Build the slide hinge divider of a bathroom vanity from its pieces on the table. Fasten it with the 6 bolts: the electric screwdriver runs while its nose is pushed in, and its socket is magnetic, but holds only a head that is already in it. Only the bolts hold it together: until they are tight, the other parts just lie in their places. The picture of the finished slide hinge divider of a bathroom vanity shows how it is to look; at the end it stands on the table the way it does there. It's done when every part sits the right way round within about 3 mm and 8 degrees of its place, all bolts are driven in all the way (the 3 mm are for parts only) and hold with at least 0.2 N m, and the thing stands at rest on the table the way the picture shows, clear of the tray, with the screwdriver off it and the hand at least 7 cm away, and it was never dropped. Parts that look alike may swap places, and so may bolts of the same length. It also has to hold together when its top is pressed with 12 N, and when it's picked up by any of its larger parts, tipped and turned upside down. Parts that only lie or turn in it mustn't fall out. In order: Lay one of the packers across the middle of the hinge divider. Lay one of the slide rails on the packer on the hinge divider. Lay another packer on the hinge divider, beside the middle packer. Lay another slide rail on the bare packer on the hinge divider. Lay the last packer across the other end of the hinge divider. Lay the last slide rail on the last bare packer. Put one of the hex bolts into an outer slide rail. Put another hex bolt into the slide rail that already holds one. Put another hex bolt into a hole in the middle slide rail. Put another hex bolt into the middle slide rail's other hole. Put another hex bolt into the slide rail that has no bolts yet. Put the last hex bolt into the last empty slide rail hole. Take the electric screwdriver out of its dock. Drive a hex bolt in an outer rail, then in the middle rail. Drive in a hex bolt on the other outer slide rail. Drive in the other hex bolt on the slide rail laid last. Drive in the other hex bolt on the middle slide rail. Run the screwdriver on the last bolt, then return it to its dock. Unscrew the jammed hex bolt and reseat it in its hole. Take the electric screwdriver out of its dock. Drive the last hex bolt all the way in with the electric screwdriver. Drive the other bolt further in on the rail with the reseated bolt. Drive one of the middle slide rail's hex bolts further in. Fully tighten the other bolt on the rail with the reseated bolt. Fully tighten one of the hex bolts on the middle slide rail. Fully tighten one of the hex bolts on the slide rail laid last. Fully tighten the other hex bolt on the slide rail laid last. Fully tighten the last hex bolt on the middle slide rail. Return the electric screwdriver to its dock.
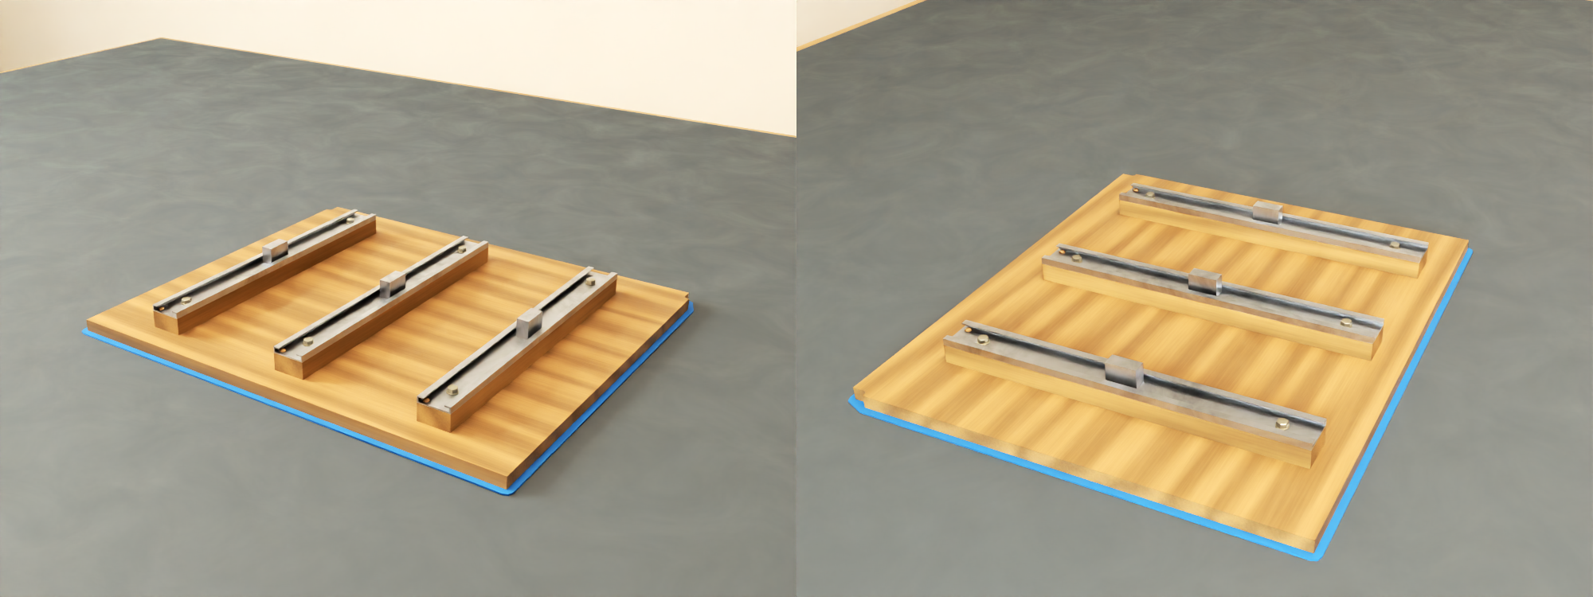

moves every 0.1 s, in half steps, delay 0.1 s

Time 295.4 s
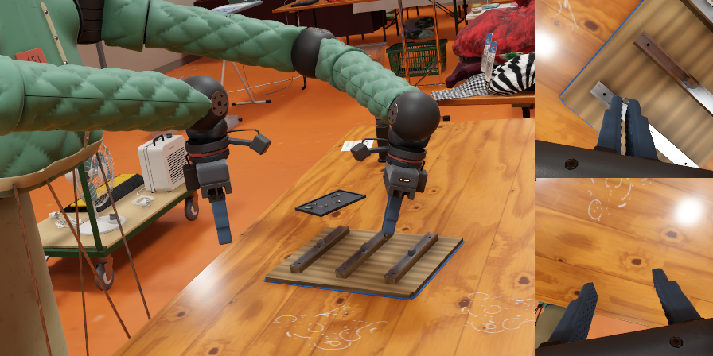C517 R466615551500600499513499401060e381521466 L536640587463593502506500600006e516569705

L500538478502498508500
L497530495502500504500
L499520503
L499514503
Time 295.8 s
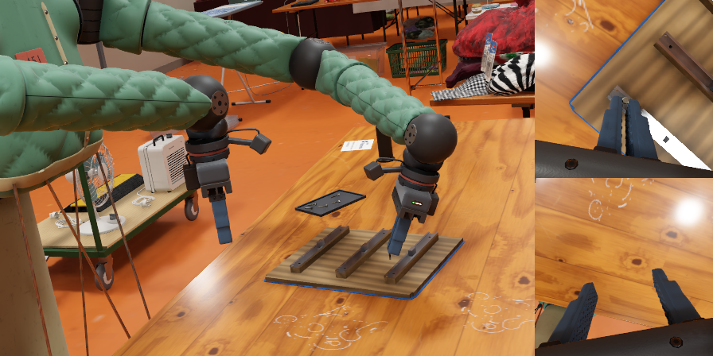C517 R466614552500600499513499401060e381521466 L536647584459591503505499600006e515573699

L499510503e497504481
L499508503
L500504504
hold
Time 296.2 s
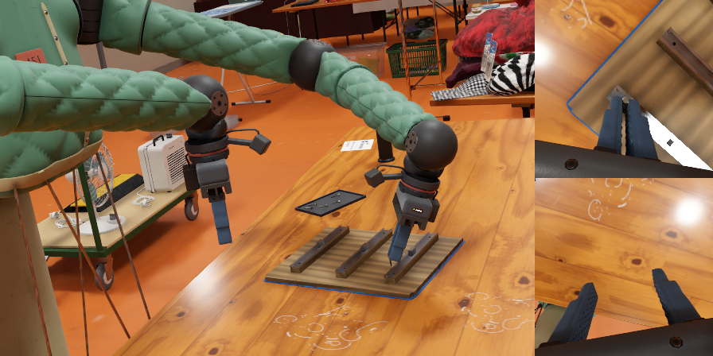C517 R466615551500600499513499401060e381521466 L536650584459591503505499600006e515573698

hold
hold
hold
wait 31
L500500500
